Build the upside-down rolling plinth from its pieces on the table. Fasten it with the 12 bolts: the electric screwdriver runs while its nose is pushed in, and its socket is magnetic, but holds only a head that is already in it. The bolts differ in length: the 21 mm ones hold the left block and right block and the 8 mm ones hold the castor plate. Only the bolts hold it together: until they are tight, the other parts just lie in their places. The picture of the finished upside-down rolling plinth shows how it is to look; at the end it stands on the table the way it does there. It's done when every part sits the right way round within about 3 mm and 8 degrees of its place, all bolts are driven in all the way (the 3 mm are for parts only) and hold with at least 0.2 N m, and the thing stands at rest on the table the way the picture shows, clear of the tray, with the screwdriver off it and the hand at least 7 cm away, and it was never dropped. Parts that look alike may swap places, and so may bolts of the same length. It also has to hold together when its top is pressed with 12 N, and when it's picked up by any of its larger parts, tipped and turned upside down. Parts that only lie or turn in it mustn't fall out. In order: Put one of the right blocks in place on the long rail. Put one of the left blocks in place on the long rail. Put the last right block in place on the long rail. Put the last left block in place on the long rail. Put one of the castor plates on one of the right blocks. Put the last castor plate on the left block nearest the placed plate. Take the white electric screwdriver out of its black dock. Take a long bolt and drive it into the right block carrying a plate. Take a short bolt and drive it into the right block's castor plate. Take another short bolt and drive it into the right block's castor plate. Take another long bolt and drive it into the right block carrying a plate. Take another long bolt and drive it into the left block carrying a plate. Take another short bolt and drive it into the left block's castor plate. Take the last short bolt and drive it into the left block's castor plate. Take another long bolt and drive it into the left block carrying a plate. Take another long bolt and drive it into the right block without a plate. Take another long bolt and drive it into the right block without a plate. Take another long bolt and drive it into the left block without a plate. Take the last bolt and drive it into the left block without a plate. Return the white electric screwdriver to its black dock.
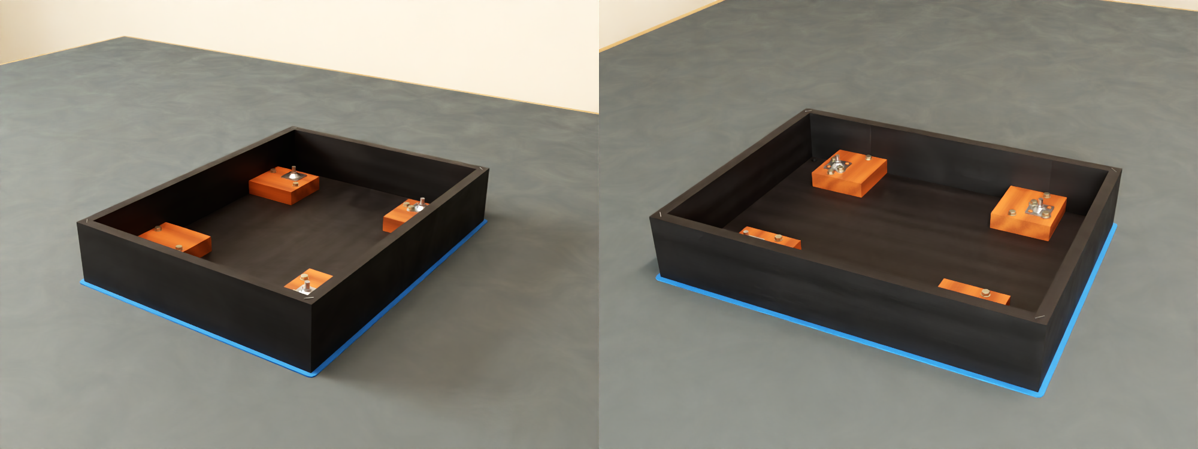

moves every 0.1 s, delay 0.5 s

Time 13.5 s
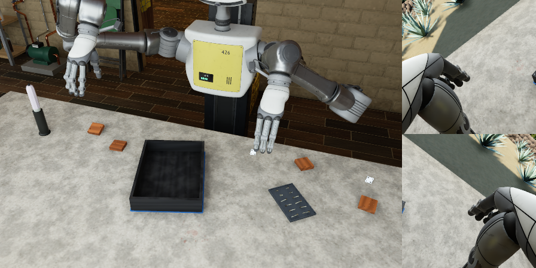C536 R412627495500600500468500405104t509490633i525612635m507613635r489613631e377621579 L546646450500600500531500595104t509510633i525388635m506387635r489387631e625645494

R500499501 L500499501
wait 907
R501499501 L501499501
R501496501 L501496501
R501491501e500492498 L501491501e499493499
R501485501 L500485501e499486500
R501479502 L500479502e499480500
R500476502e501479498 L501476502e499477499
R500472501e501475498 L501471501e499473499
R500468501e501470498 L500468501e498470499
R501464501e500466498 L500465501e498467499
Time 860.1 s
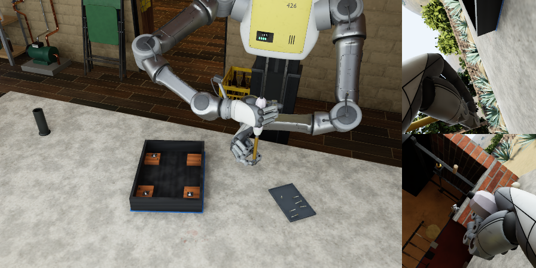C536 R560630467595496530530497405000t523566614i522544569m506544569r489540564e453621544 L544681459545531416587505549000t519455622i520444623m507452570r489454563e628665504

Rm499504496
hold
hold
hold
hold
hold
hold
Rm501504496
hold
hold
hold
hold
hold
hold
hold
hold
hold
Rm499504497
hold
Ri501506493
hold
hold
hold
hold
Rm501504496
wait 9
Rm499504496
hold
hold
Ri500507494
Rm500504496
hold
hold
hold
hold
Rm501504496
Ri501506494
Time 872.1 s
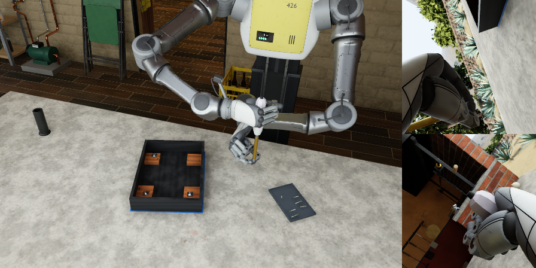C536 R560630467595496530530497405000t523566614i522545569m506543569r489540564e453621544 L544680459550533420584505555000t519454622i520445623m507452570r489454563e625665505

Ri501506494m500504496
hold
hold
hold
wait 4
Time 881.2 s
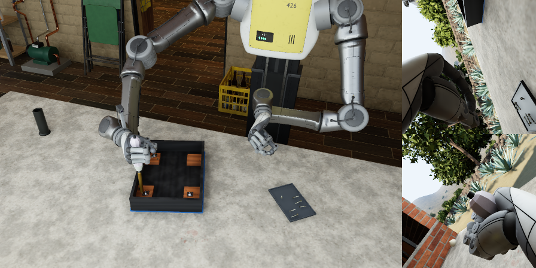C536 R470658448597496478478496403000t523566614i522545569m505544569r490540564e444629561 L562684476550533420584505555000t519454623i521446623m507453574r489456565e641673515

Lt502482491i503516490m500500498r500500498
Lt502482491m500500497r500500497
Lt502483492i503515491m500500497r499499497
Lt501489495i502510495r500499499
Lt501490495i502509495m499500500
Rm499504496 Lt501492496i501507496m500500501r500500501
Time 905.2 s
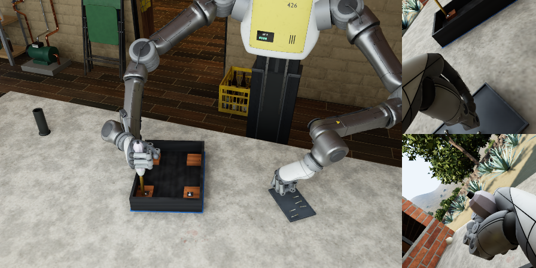C536 R471663448598498478478496403000t523566614i522545569m506544569r489540564e446631559 L571707452499600504600500509000t519455622i520443623m507452570r489455563e671640492

Ri501506494
hold
hold
hold
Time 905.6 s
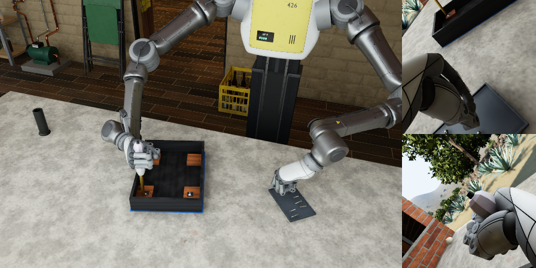C536 R471663448598498478478496403000t523566614i522545569m506544569r489540564e446631559 L571707452499600504600500509000t519455622i520443623m507452570r489455563e671640492

hold
Rm500504496
hold
hold
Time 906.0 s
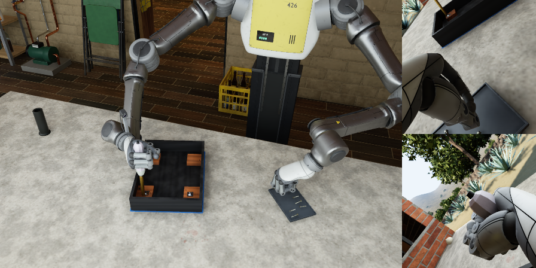C536 R471663448598498478478496403000t523566614i522545569m506544569r489540564e446631559 L571707452499600504600500509000t519455622i520443623m507452570r489455563e671640492

hold
hold
hold
hold
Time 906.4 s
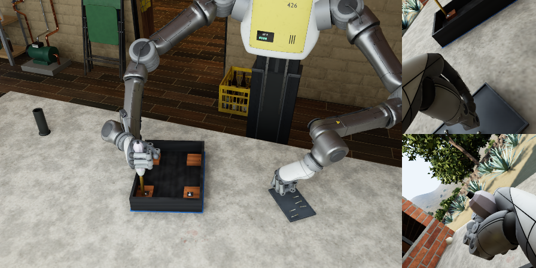C536 R471663448598498478478496403000t523566614i522545569m506544569r489540564e446631559 L571707452499600504600500509000t519455622i520443623m507452570r489455563e671640492

hold
Rr499507494
hold
hold
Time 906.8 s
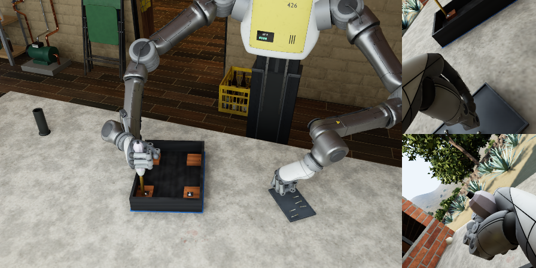C536 R471663448598498478478496403000t523566614i522544569m506544569r489540564e446631559 L571707452499600504600500509000t519455622i520443623m507452570r489455563e671640492

Ri501506493
hold
hold
hold
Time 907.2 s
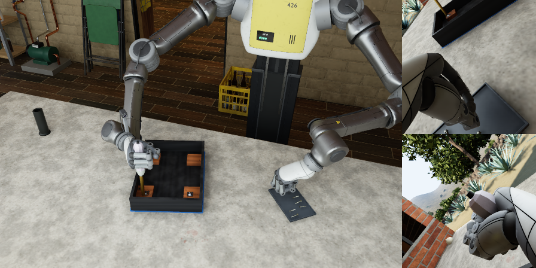C536 R471663448598498478478496403000t523566614i522544569m506544569r489540564e446631559 L571707452499600504600500509000t519455622i520443623m507452570r489455563e671640492

hold
hold
hold
Ri500506494
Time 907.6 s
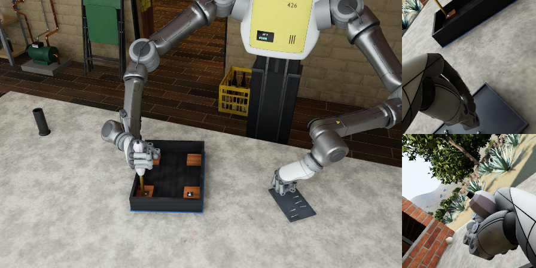C536 R471663448598498478478496403000t523566614i523544569m506544569r489540564e446631559 L571707452499600504600500509000t519455622i520443623m507452570r489455563e671640492

hold
hold
Rr499507493
hold
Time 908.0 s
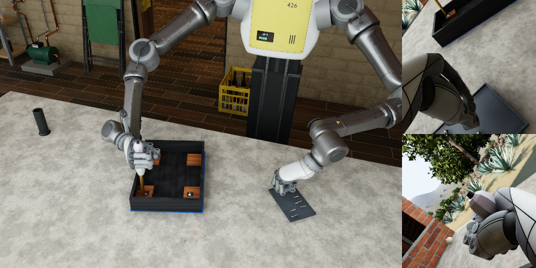C536 R471663448598498478478496403000t523566614i523544569m506544569r489540564e446631559 L571707452499600504600500509000t519455622i520443623m507452570r489455563e671640492

hold
hold
hold
hold
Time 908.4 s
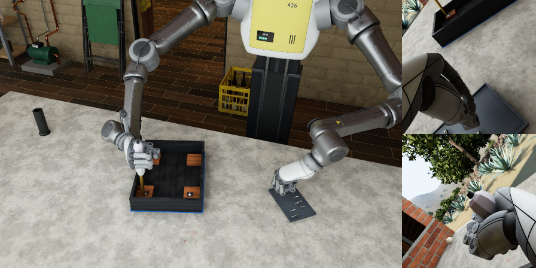C536 R471663448598498478478496403000t523566614i522544569m506544569r489540564e446631559 L571707452499600504600500509000t519455622i520443623m507452570r489455563e671640492

hold
hold
hold
hold
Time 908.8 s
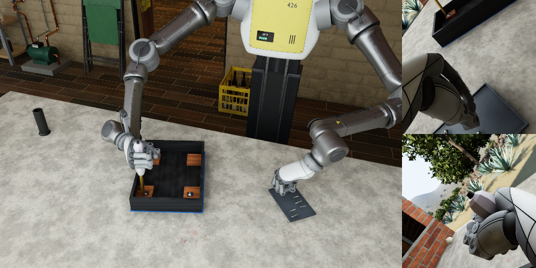C536 R471663448598498478478496403000t523566614i522544569m506544569r489540564e446631559 L571707452499600504600500509000t519455622i520443623m507452570r489455563e671640492

R500501502 L499498501
R499496502 L499491501
R499488503 L497485502498501500500
R500476503 L493485505491501499500
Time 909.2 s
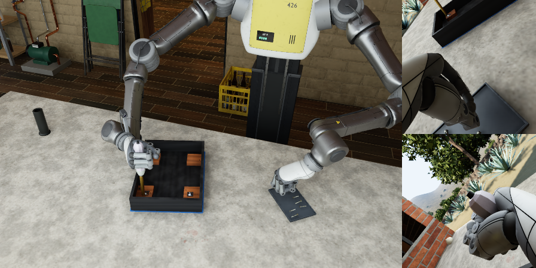C536 R471663448598498478478496403000t523566614i522544569m506544569r489540564e446631559 L571707452499600504600500509000t519455622i520443623m507452570r489455563e671640492

R504464503 L489488510484501499500i500503499
R520463506499497500500 L487491513480502499500
R535470509500494500500 L486494514478502500500
R545479509500492500500 L485497512477502500500
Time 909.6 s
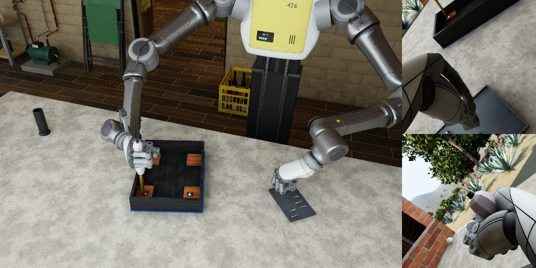C536 R471661448597497478478497403000t523566614i522544569m506544569r489540564e445630560 L570704452500600503600500509000t519455622i520443623m507452570r489455563e671639491

R550485509500491501500 L485498511476502500500
R552488510500491501500 L485498511476502500500
R552488510500491501500 L485499512475502500500
R552489510500491501500 L485499513474502500500
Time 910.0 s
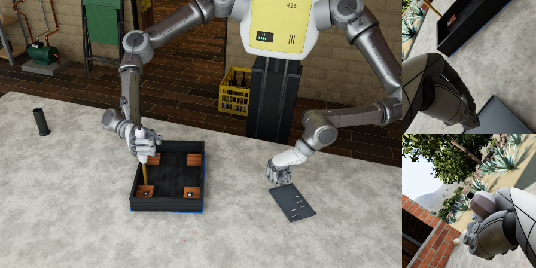C536 R478648450598496482482497402000t523566614i522544569m506544569r489540564e440623565 L564700455501597477600501507000t519455622i520443623m507452570r489455563e671645495

R552489510500491501500 L486500513474502500500
R552489511500491501500 L485500512474502500500
R552488512500491501500 L485501511474502500500
R552488511500491501500 L485500510474502501500t501496498i501504498
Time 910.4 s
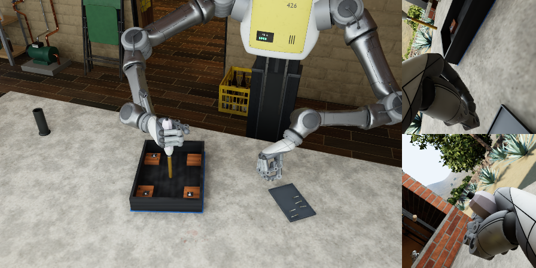C536 R499643454600496494494497400000t523566614i522544569m506544569r489540564e440622564 L557698458500584445600503503000t519455622i520443623m507452570r489455563e667658505

R551487510499491501500 L486500509475502501500e486520528
R552487509500491501500 L487501506478502501500
R552487509500492501500 L489502501481502501500
R551487510500492501500 L493502493488502500500
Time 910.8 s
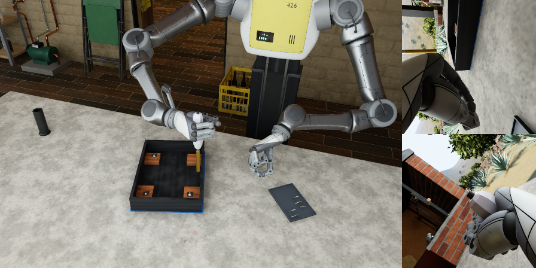C536 R521638459600496508508497400000t523566614i522544569m506544569r489540564e442622559 L551696461498558419600503500000t519455622i520443623m507452570r489455563e661670517

R547489511500492501500 L496501488
R537491509499494501500 L499500491
R527494507499496501500r500507494
R514495504
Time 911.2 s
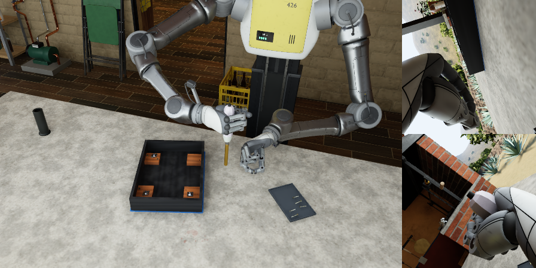C536 R543633463598495520520497402000t523566614i522544569m506544569r489540564e447622551 L545695463495530405600504496000t519455622i520443623m507452570r489455563e656678528

R504498502500499501500i501506493
hold
hold
hold
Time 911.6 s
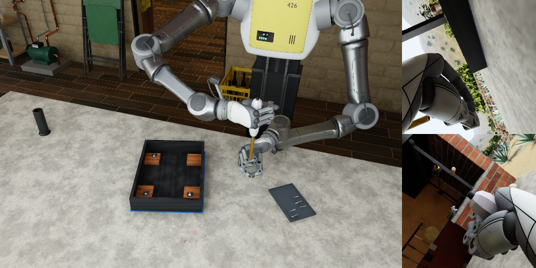C536 R559630467595496530529497404000t523566614i522544569m506544569r489540564e452622544 L544695459494526404600504495000t519455622i520443623m507452570r489455563e654677527

hold
hold
Rr499507493
hold
